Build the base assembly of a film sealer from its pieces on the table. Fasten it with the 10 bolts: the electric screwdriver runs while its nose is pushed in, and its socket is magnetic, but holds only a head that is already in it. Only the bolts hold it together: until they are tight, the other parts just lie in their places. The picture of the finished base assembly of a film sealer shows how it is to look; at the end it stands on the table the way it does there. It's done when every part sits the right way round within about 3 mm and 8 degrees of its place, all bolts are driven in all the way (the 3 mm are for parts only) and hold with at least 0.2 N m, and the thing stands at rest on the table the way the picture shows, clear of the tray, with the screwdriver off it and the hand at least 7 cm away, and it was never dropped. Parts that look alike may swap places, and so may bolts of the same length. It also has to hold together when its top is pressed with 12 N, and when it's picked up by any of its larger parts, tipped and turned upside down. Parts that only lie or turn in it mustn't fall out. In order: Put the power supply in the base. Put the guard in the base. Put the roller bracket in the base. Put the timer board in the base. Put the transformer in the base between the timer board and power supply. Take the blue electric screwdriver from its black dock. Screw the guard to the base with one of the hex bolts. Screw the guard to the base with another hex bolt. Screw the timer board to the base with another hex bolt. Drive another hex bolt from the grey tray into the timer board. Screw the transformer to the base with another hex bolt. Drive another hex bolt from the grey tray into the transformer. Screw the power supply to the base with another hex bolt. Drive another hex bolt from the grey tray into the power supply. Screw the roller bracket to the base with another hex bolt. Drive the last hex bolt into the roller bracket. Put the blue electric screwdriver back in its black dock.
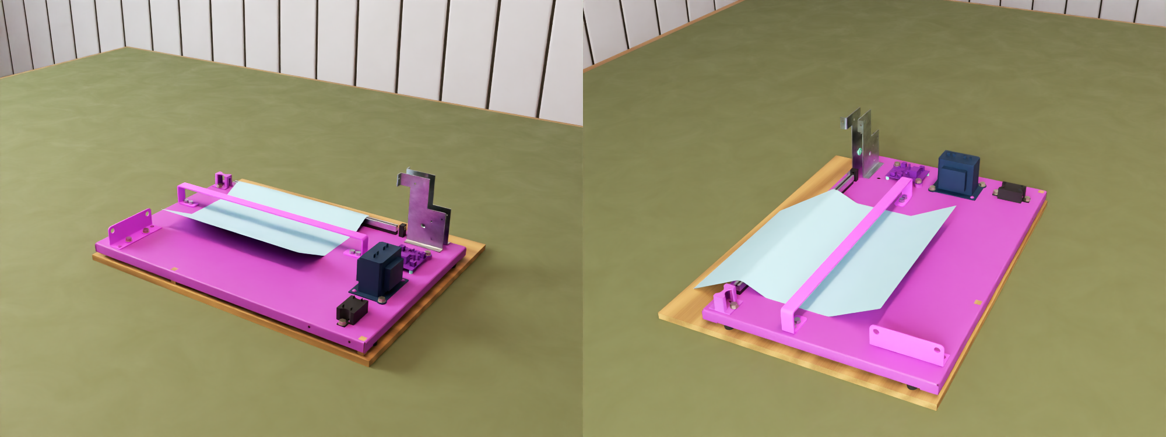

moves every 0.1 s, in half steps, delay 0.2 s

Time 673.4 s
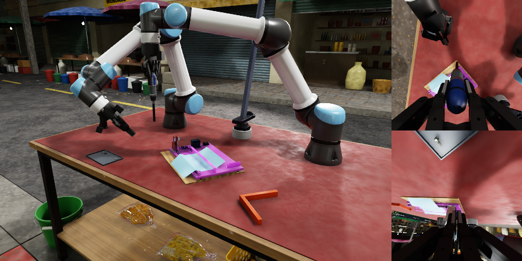C518 R432599532573568504483513598002 L453546538500600500528500596029

R550508517515524466500
R535508509509514479500
R522508505
hold
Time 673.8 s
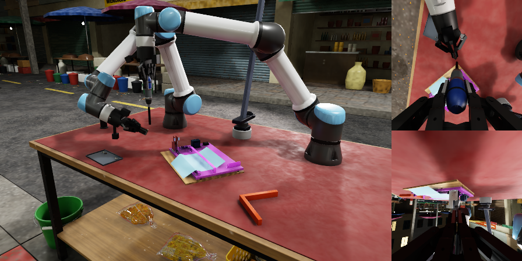C518 R444600537590542493507502600002 L449548537500600500528500596029

hold
R500502500 L500500500
hold
hold
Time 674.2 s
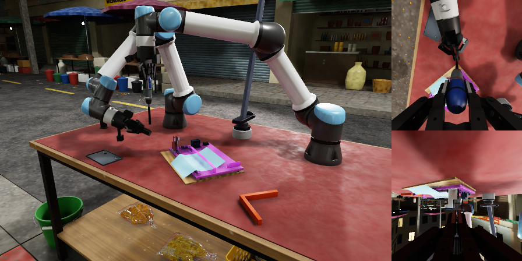C518 R447601538592539492509500600002 L449548537500600500528500596029

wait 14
L502500502
L502504502
L504510501500498500500
L504516499500496500500
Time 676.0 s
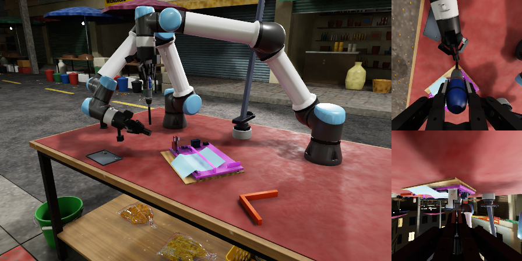C518 R447601538592539492509500600002 L450549538500600500528500596029

L502518498500496502500
L502518498
L502512498500498500500
R500498500 L502508498
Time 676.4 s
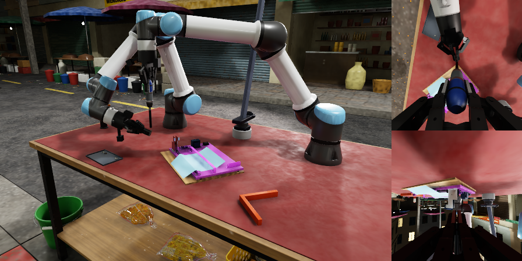C518 R447601538592539492509500600002 L450553537499600500525501597029

hold
L500502500
hold
hold
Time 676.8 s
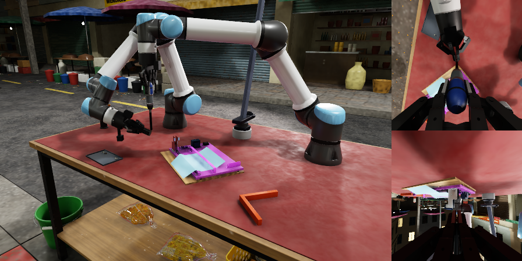C518 R447601538592539492509500600002 L451555537499600500525500597029

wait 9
L498498500
L498496500
hold
hold
hold
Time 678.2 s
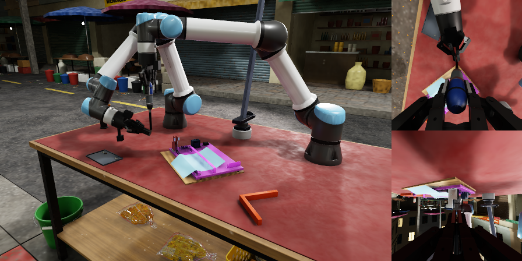C518 R447601538592539492509500600002 L450554537499600500525501597029

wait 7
L500500500
L500504500
L500506500
L500504500
hold
hold
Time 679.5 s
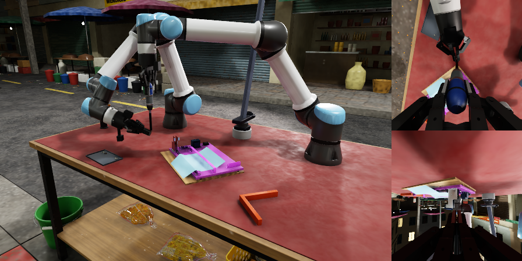C518 R447601538592539492509500600002 L450555537499600500525500597029

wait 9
R500502500500500500504
hold
hold
hold
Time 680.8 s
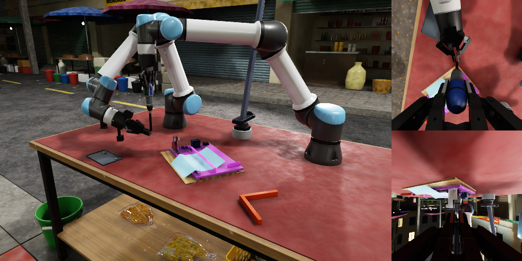C518 R447601538592539492509500600011 L450556537499600500525500597029

hold
hold
hold
hold
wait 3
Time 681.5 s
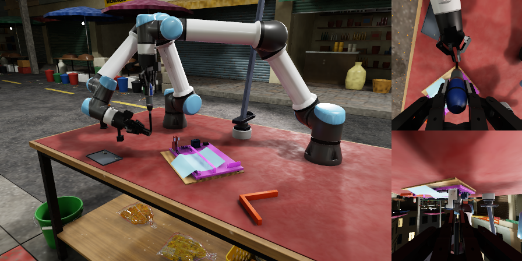C518 R447601538592539492509500600010 L450556537499600500525501597029

hold
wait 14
R496500501 L500494500
R488500502 L500490500
R475498503 L508482501
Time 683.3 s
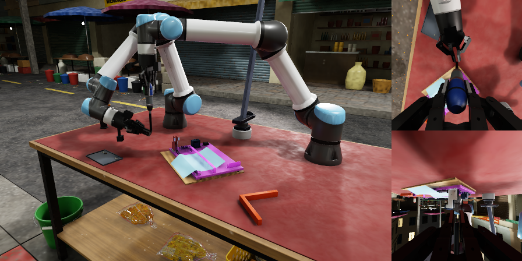C518 R447601538592539492509500600010 L450556537499600500525501597029

R464494501502500502500 L520476505
R448488497504496515500 L539472509
R436482496506490529500 L561478514
R428484493511488542500 L581488516
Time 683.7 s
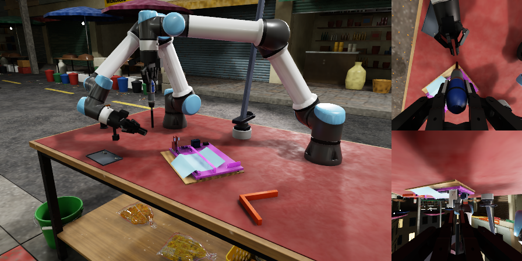C518 R440600538591541492509499600010 L453552538499600500525501597029

R425492488512488550500 L593500514500502500500
R421500486511492554500 L599508517
R421510486509498556505 L598512521500502498500
R425520486506502559500 L596518522
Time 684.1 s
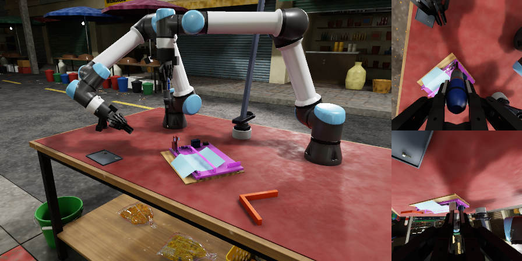C518 R424598536573568503502494600010 L472550541498600500526501597029

R428526483506506561500 L594524522500502498500
R434536481502512561500 L590532522500504500500
R438542484498516562500 L586542519
R449546485495516558500 L573548515
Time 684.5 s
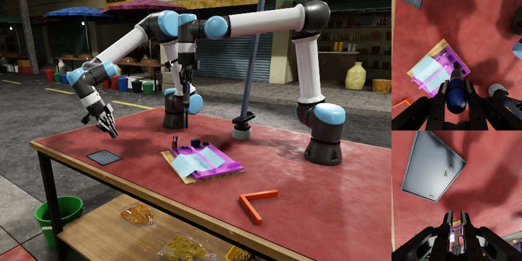C518 R408603533540592506508490599015 L493556546499600500527500596029

R465548489494516550500 L553550511498502498500
R480540495494512533503 L534544504
R492528499496506516503 L518532500
R498514498499502506494 L506516499
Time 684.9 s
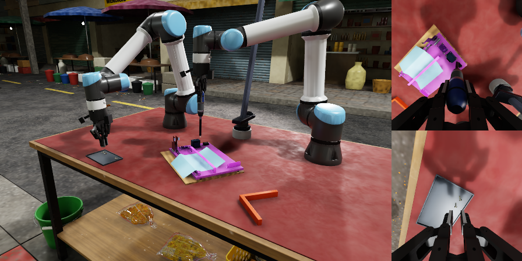C518 R398612530504600501522498597015 L507567549499600499529501596029

R500506500500500502500 L502504500
hold
hold
hold
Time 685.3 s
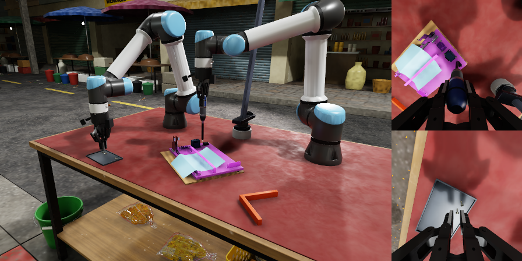C518 R397615530500600500524500597013 L509570549499600499529501596029

hold
hold
hold
hold
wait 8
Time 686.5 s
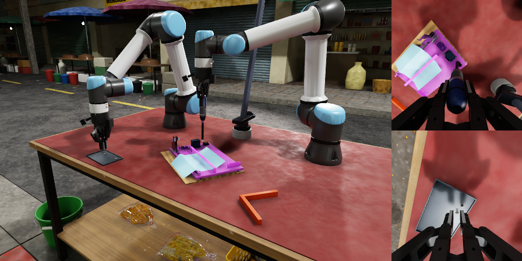C518 R397615530500600500524500597013 L509570549499600499529501596029

hold
hold
hold
hold
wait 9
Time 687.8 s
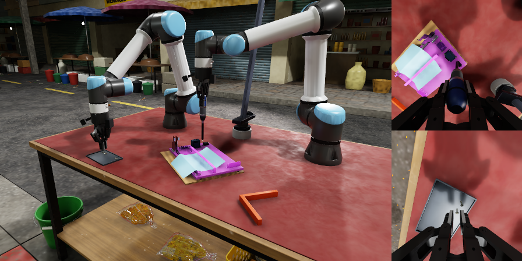C518 R397615530500600500524500597013 L509570549499600499529501596029

hold
hold
hold
hold
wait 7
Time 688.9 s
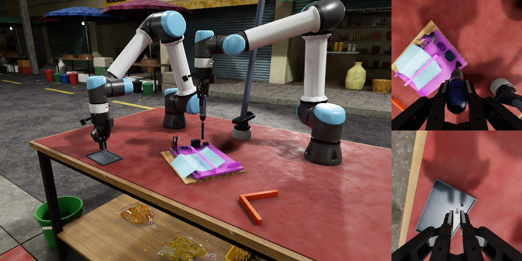C518 R397615530500600500524500597013 L509570549499600499529501596029

hold
hold
hold
hold
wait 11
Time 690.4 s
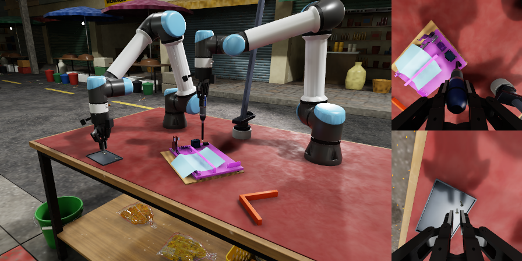C518 R397615530500600500524500597013 L509570549499600499529501596029

hold
hold
hold
hold
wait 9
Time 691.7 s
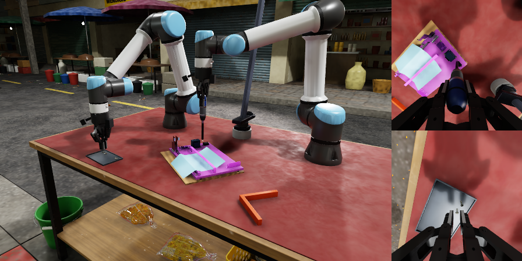C518 R397615530500600500524500597013 L509570549499600499529501596029

hold
hold
hold
hold
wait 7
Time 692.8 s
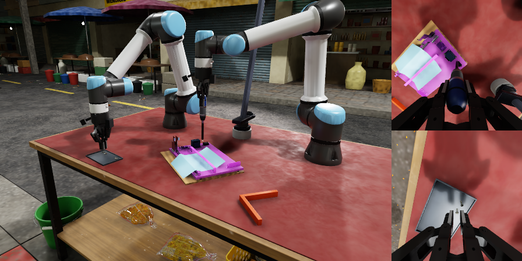C518 R397615530500600500524500597013 L509570549499600499529501596029

hold
hold
hold
hold
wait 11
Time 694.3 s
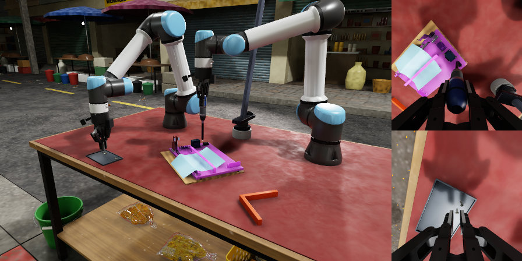C518 R397615530500600500524500597013 L509570549499600499529501596029

R500500500500500500497
R502502500 L500502498
R502504498 L499506496
R506508499 L501510496
R508512499500498500500 L502514500
R508514499 L502512502
